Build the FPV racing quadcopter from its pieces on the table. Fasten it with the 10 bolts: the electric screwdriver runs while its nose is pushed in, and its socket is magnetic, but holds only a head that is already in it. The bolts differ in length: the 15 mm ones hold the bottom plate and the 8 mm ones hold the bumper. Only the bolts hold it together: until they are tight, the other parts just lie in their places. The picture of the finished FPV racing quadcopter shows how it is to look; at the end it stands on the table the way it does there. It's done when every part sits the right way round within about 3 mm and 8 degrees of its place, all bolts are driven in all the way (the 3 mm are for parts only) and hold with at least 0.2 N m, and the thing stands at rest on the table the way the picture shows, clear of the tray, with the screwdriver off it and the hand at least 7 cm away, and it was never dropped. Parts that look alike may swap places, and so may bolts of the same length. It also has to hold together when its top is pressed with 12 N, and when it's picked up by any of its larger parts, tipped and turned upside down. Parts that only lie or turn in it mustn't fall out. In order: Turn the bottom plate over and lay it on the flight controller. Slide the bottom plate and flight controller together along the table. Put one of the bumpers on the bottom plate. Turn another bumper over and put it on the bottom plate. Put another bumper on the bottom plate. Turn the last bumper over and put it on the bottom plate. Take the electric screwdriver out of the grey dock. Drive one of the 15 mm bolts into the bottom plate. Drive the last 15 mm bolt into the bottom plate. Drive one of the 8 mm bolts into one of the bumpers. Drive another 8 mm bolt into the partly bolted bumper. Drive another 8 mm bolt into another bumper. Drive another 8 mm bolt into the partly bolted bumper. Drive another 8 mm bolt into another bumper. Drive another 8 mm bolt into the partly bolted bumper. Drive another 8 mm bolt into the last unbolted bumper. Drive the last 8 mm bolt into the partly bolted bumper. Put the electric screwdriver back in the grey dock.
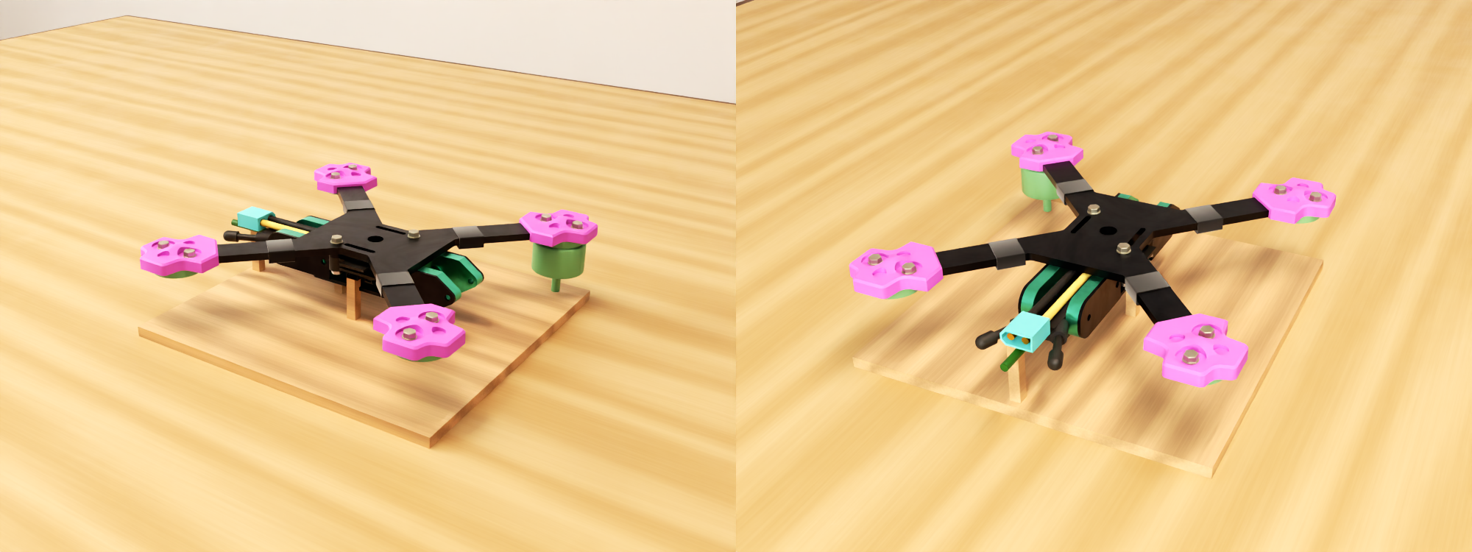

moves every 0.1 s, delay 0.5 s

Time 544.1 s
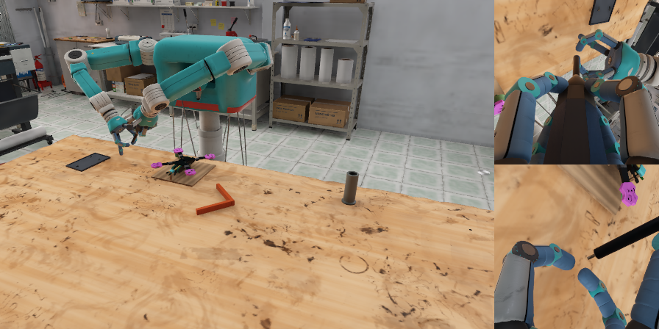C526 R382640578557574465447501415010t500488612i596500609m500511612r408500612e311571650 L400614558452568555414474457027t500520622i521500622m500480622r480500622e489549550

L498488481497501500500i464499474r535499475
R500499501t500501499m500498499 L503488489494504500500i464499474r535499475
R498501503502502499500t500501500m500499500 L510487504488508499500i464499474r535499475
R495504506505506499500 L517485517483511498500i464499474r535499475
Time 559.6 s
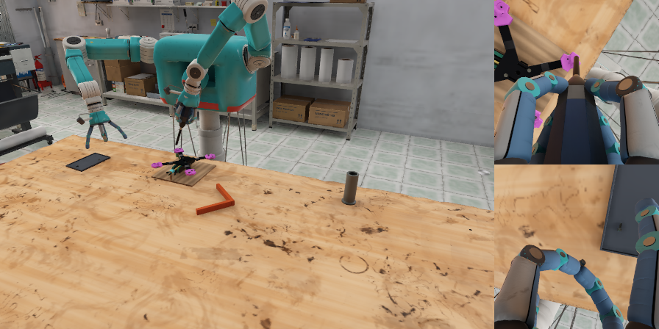C526 R356639584525595479457530585000t500495611i576500622m500506610r425500622e310557652 L435612578466592518424461552027t500520622i520500622m500480622r480500622e504512560

R513499498484469503500 L484496486502508505500i465498474r535498474
R513499498483470503500 L484496486502507505500i465498474r535498474
R513499498482470504500 L484496487502507506500i465498474r535498474
R514499499482470504500 L483497487502507506500i465498474r535498474
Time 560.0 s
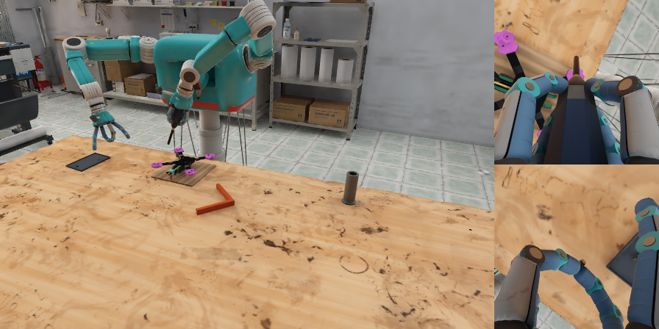C526 R361639583532591476426540554000t500495611i576500622m500506610r425500622e310559652 L429612573463589525432455558027t500520622i520500622m500480622r480500622e508522554

R514499498482470504500 L484497487502507506500i465498474r535498474
R513499498481471505500e501506498 L484497487502507506500i465498474r535498474
R513499498480472505500 L484497487502507506500i465498474r535498474
R514499499479473505500 L484497487502507506500i465498474r535498474
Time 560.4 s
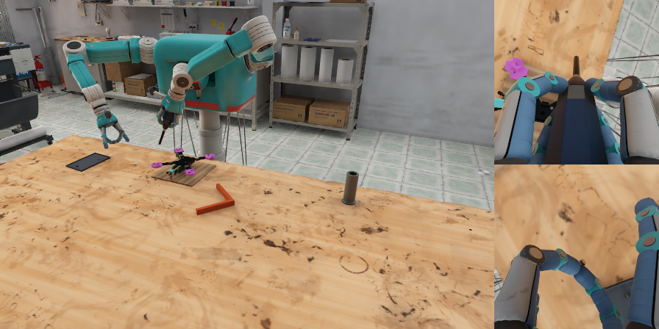C526 R367640582541587472410544505000t500495611i576500622m500506610r425500622e310562652 L422611566460586532442449564027t500520622i520500622m500480622r480500622e509532550

R513498499480474505500m500485485 L484497486501507506500i465498474r535498474
R511497499481477505500 L484496487501507506500i465498474r535498474
R508497499486483504500 L484497488502507507500i465498474r535498474
R506497500491490503500 L483498488502506507500i465498474r535498474
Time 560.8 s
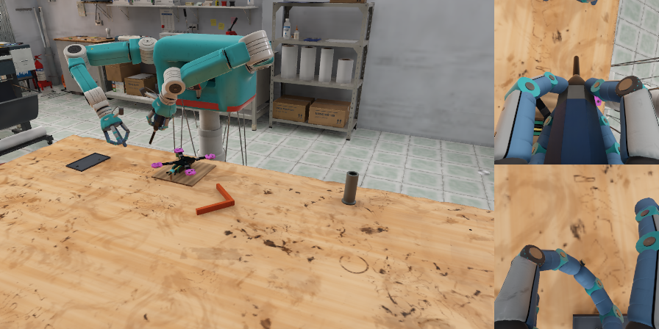C526 R373640580549581468419530450000t500495611i576500622m500506610r425500622e310567652 L414610560456580541456442568027t500520622i520500622m500480622r480500622e505545547

R503498500496495501500 L483498488501506507500i465498474r535498474
L485498491501506506500i465498474r535498474
R500499501500500500500 L489501499501505505500i465498474r535498474
Rt500507496 L493503507500503504500i465498474r535498474
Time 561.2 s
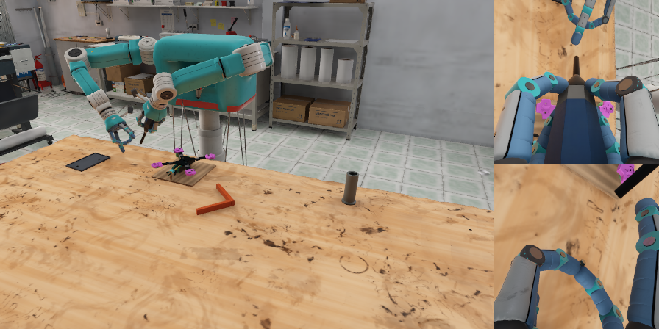C526 R379640579556575465442506419000t500495611i576500622m500506610r425500622e310571653 L407610554454575547469436571027t500520622i520500622m500480622r480500622e499553546

R501498501 L499505517500502502500i465498474r535498474
Rt500510492m500489492 L503505521i465498474r535498474
L504504517i465498474r535498474e506497498
Rm500488491 L502502511i465498474r535498474
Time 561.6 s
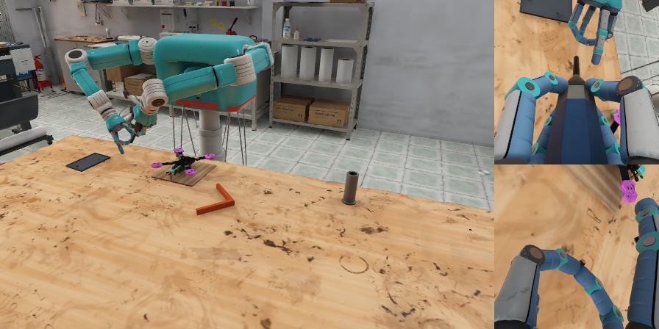C526 R380639579557574465447501415000t500495611i576500622m500506610r425500622e310571653 L401610549452570553480433571027t500520622i520500622m500480622r480500622e493559548

L501500505i465498474r535498474
Li465498474r535498474
Rm500488490 Li465498474r535498474
Li465498474r535498474
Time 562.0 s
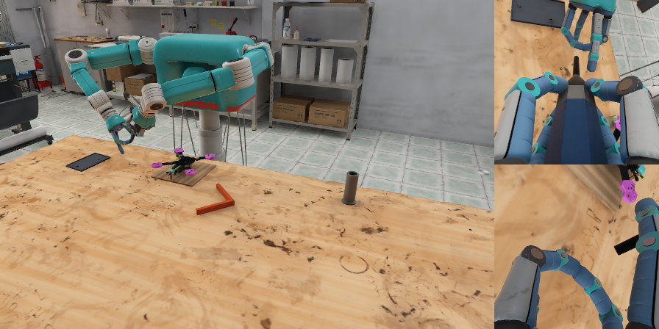C526 R380639579557574465447501415000t500497609i576500622m500504609r425500622e310571652 L399613555452568555485432571027t500520622i520500622m500480622r480500622e493562548

Li465498474r535498474
Li465498474r535498474
Li465498474r535498474
Li465498474r535498474
